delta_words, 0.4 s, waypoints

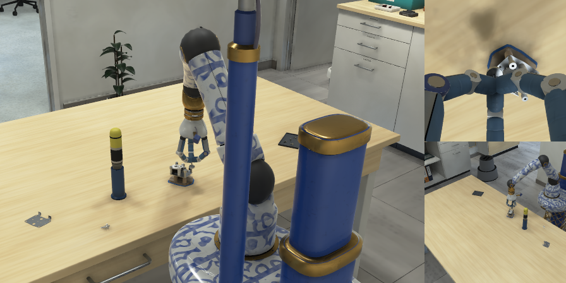R -41 802 1522, -2 100 -4, -93 -1 37, 0, tips 0 -5 133, 6 3 134, -6 4 134. Base. Camera 884, 1 43 90, 100 -3 0

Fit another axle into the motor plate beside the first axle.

R down 12 tipaway 2 cw 1 tipleft 2t500509494i484493487m515492488
